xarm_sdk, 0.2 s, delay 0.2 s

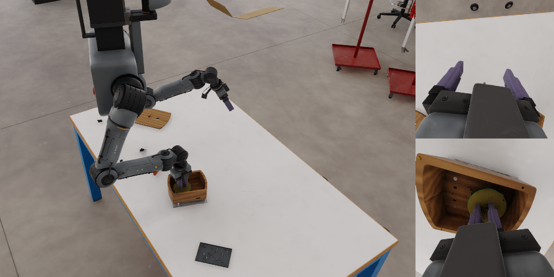R 249 -189 833, 7 0 -100, -92 -39 -7, 19. L 579 164 1034, 49 -8 -87, -2 -100 8, 94. Base. Camera -7 -1531 2277, 21 74 -64, 97 -25 3
right.set_servo_cartesian([248.6, -189.1, 832.8, -176.2, -1.5, -66.9])
right.set_gripper_position(169)
left.set_servo_cartesian([579.1, 164.5, 1033.8, 174.8, -29.4, 1.4])
left.set_gripper_position(850)
base.move(0.0, 0.0, 0.0)

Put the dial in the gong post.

right.set_servo_cartesian([248.1, -189.9, 822.8, -176.4, -1.3, -66.6])
right.set_gripper_position(0)
left.set_servo_cartesian([579.0, 164.6, 1033.7, 174.8, -29.4, 1.4])
